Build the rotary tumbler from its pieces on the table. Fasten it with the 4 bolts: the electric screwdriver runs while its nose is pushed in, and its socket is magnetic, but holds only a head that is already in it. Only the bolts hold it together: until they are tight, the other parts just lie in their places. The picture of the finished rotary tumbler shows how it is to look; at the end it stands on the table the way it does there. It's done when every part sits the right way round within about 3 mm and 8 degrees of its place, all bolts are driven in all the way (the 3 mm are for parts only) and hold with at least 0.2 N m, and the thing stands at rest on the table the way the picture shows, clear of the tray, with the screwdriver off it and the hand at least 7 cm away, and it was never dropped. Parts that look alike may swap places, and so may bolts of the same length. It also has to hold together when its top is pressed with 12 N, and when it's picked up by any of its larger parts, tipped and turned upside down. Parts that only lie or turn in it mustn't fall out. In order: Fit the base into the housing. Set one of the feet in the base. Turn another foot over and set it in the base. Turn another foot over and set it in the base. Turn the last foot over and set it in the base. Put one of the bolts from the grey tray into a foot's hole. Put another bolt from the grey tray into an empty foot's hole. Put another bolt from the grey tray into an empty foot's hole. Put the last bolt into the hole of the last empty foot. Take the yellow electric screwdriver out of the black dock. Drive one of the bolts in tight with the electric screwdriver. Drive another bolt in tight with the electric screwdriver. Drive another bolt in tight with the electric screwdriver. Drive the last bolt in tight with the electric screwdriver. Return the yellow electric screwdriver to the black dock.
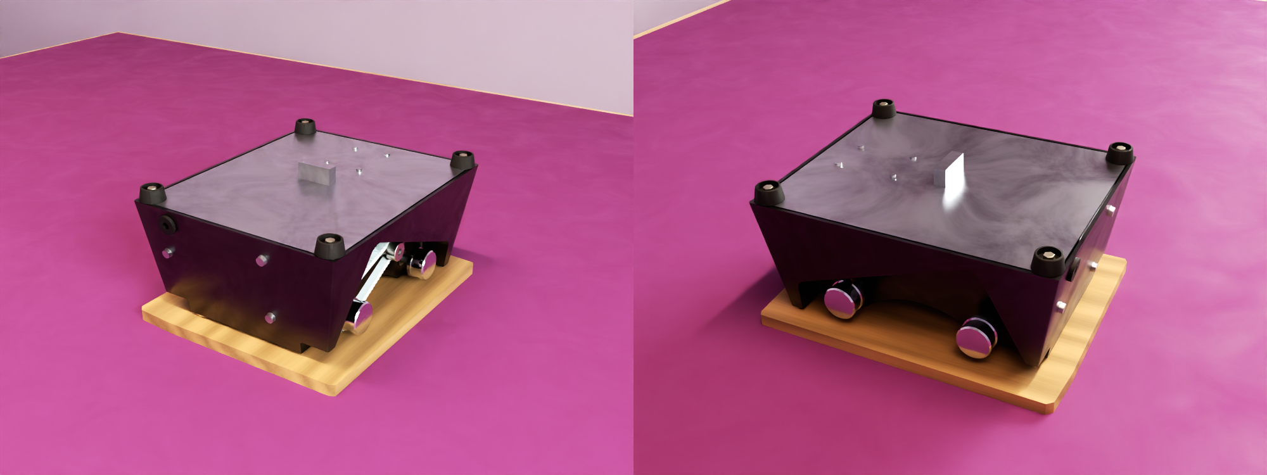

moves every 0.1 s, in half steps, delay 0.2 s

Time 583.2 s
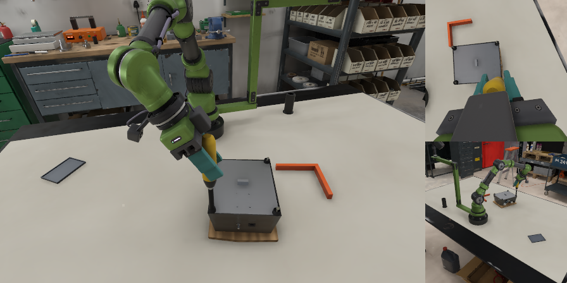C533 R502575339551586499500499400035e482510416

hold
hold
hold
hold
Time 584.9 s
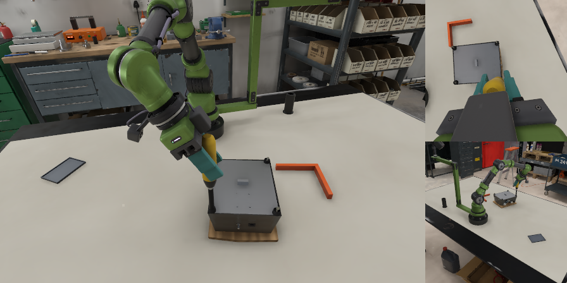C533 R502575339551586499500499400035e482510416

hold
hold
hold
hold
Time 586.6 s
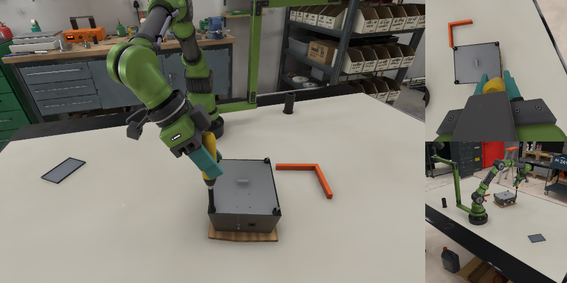C533 R502574339551586500500499400035e482510416

R503484500
R514480499
R529480499
R555488497
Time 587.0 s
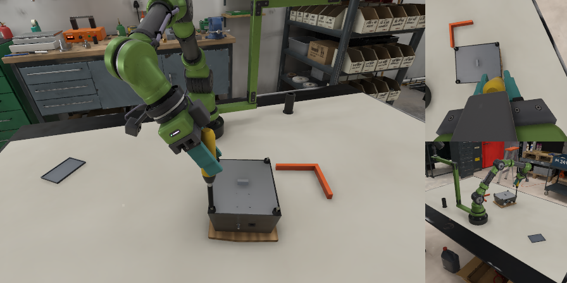C533 R502572339550586500500500400035e482510416

R578498495
R590502494
R589500493
R587500491
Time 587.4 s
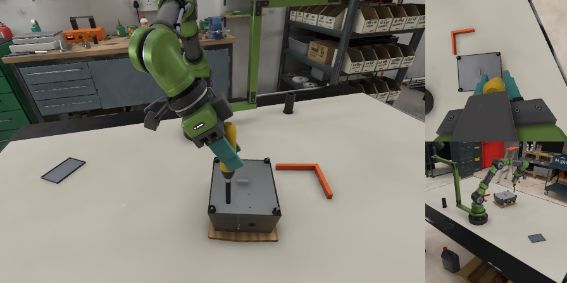C533 R514569339550586500500500400035e486510416

R586500492
R567500493
R544500496
R520500498
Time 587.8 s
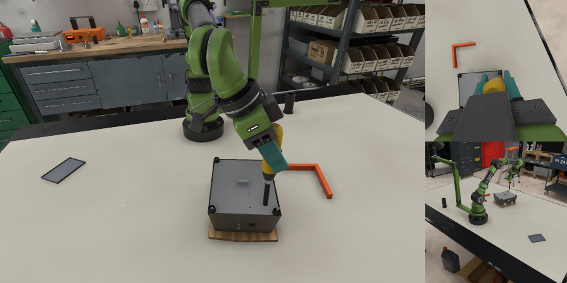C533 R533570337550586500500500400035e493512413

hold
hold
hold
hold
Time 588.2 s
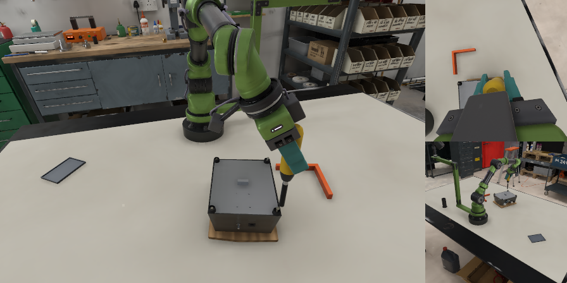C533 R540570336550586500500500400035e495513412

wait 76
R496500501
R488502501
R488502501
R496502501
R500504500
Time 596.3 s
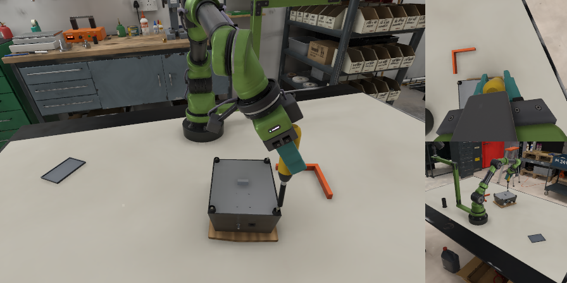C533 R538570337550586500500500400035e495512412

R502504499
R503504500
R503504500
hold
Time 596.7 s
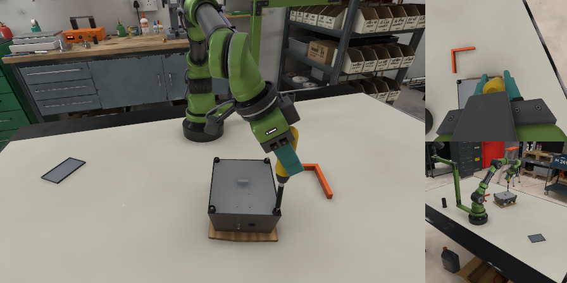C533 R538571337550586500500500400035e494512412

R500504500
hold
hold
hold
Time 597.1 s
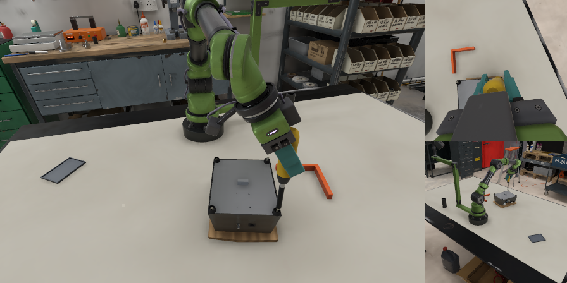C533 R538572336550586500500500400035e495512412

hold
hold
hold
hold
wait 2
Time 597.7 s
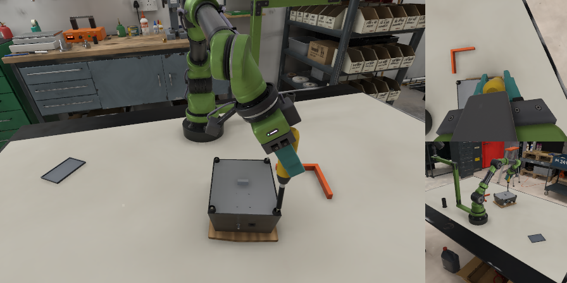C533 R538572336551586500500499400035e494512412

hold
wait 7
R497502500
hold
R496500498
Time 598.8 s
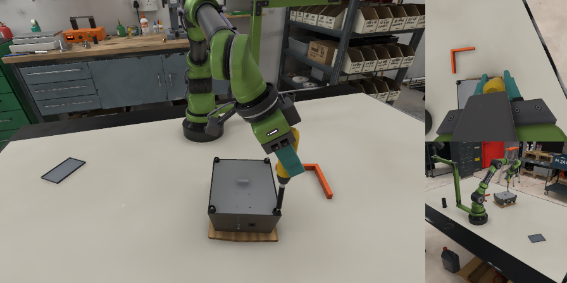C533 R538572336551586500500499400035e494512412

hold
R499500498
R499498498
hold
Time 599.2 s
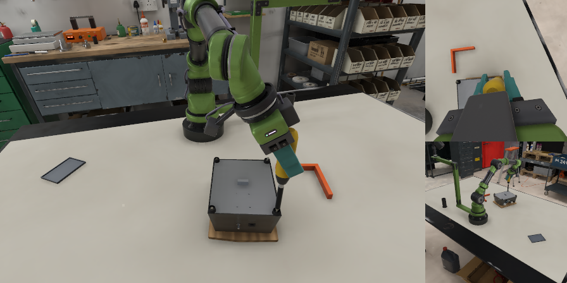C533 R538572336550586500500500400035e494513412

R499498498
R500498500
hold
R500500500
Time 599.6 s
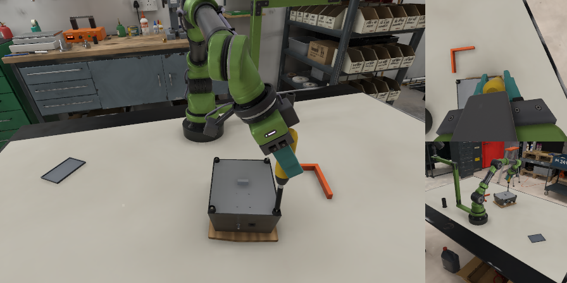C533 R537572336550586500500500400035e494513412

R500500500
hold
hold
hold
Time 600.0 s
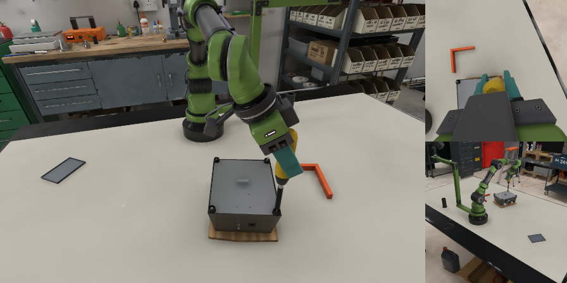C533 R537572336551586500500500400035e494513412

hold
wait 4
Re486502498
hold
hold
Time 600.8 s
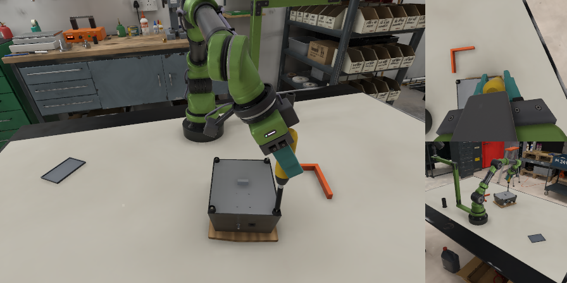C533 R537572336551586500500500400035e494513412

hold
hold
hold
hold
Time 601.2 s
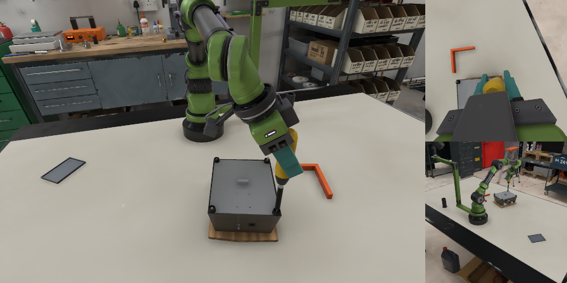C533 R537572336551586500500500400035e492513412

hold
hold
hold
hold
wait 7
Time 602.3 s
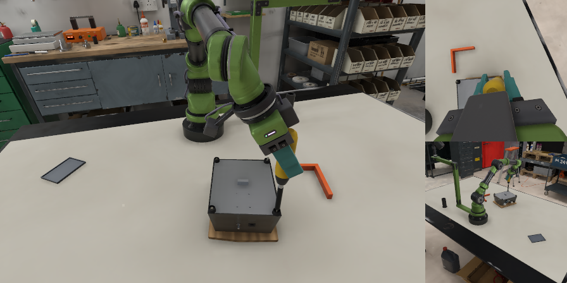C533 R537572336551586500500500400035e492513412

hold
hold
hold
hold
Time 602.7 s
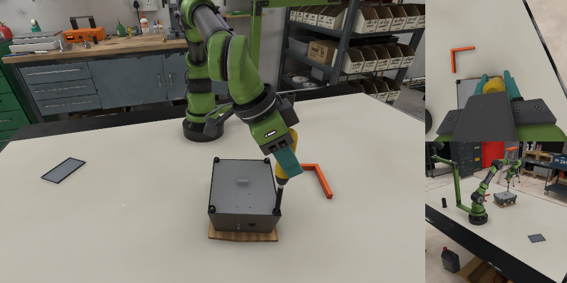C533 R537572336551586500500500400035e492513412

hold
hold
hold
hold
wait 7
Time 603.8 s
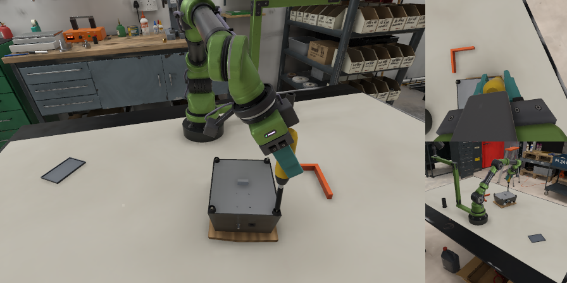C533 R537572336551586500500500400035e492513412

hold
hold
hold
hold
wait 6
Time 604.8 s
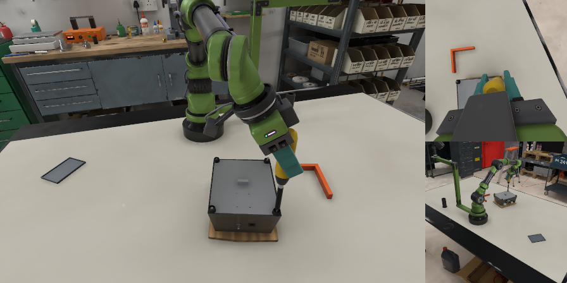C533 R537572336551586500500500400035e492513412

hold
hold
hold
hold
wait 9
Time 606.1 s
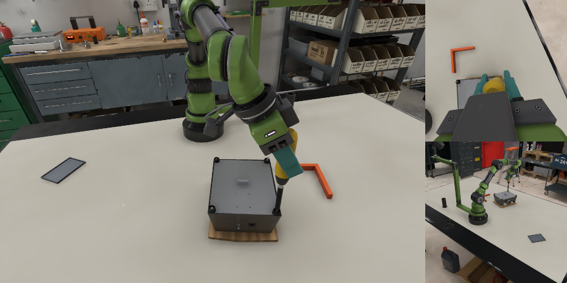C533 R537572336551586500500500400035e492513412

hold
hold
hold
hold
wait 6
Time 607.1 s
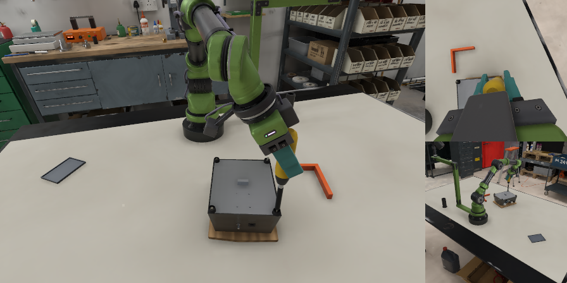C533 R537572336551586500500500400035e492513412

hold
hold
hold
hold
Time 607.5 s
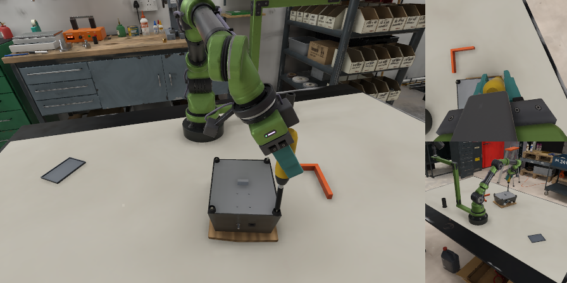C533 R537572336551586500500500400035e492513412

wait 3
R500500500
hold
hold
R500498500
R502498499
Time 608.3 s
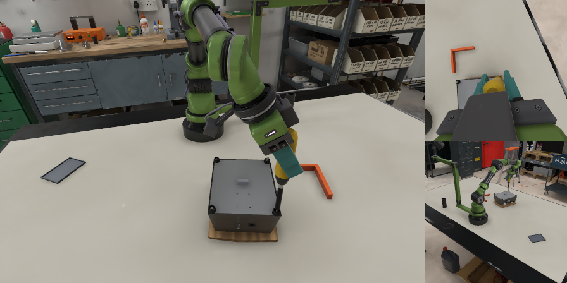C533 R537572336551586500500500400035e492513412

R503498500
hold
R501496502
hold
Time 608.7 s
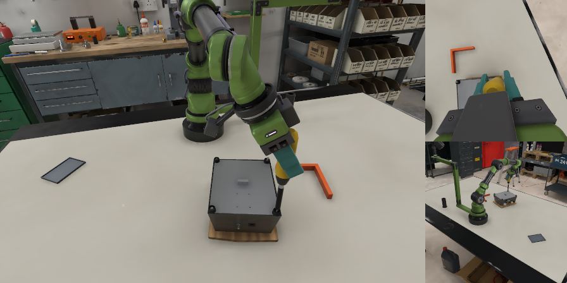C533 R538572336550586500500500400035e493513411

hold
hold
hold
hold
R500500500
hold
hold
R500498500
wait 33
R500500500
hold
R500500500
R500500500
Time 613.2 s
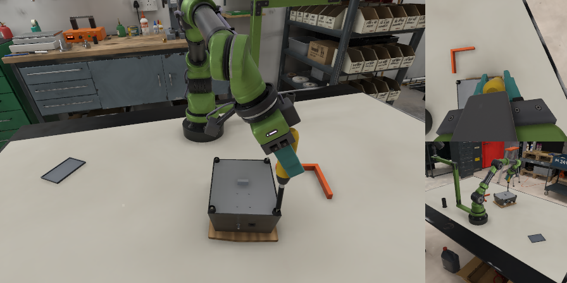C533 R538572336551586500500500400035e493513412

R500502500
hold
hold
hold
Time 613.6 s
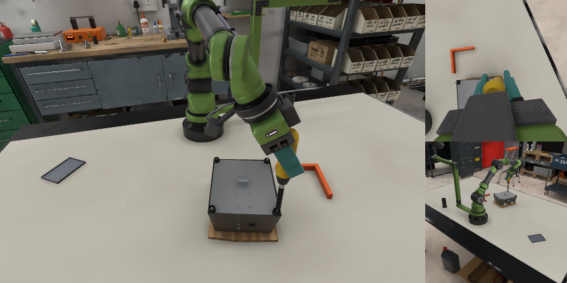C533 R538572336550586500500500400035e493513412

hold
hold
R500500500
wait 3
R497500500
hold
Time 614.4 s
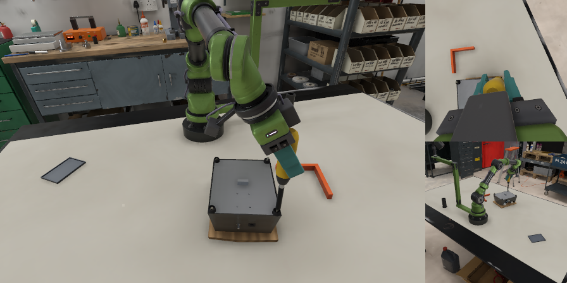C533 R538572336550586500500500400035e493513412

R499498498
hold
R500500500
hold
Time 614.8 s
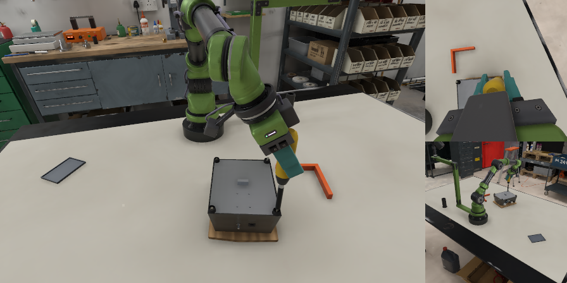C533 R538572336551586500500500400035e492513411

R497498500
hold
R499500498
hold
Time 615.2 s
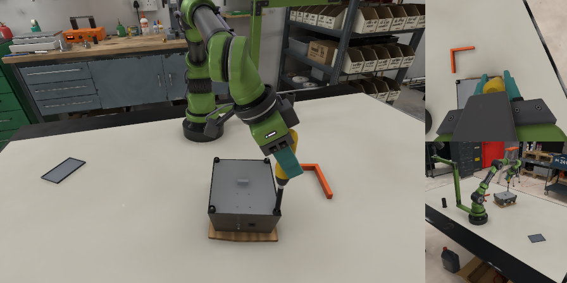C533 R537572336550586500500500400035e492513411

R500502500
hold
hold
hold
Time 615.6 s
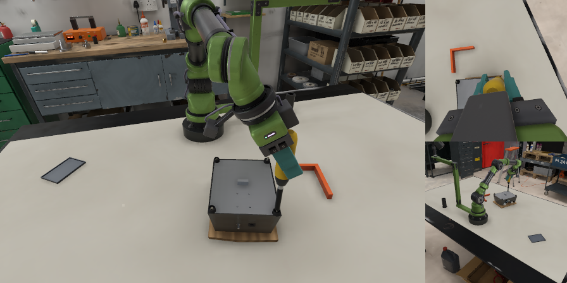C533 R537572336550586500500500400035e492513411

hold
hold
hold
hold
Re479504495
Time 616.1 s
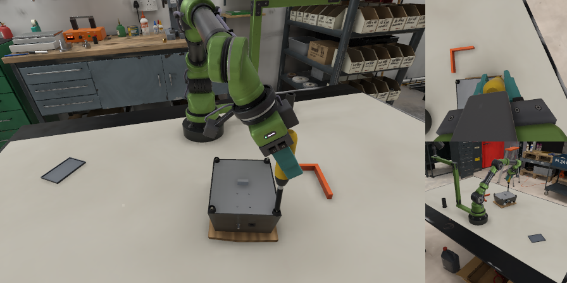C533 R537572336551586500500500400035e492513411

hold
hold
hold
hold
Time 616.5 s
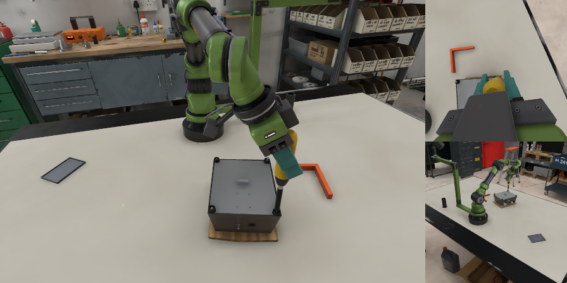C533 R537572336551586500500500400035e490513411

hold
hold
hold
hold
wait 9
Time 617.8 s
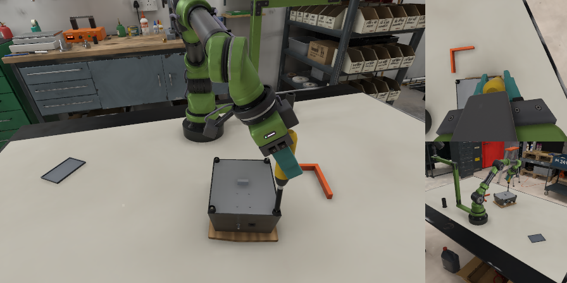C533 R537572336551586500500500400035e490513411

hold
hold
hold
hold
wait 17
